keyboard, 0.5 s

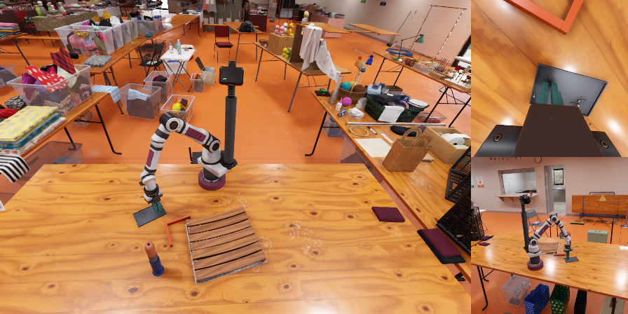R -372 964 735, 0 100 0, -70 0 -72, 6. Camera 979, 3 62 78, 100 -5 0

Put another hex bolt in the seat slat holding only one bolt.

> d4 r19 s5 e3 l1 x6
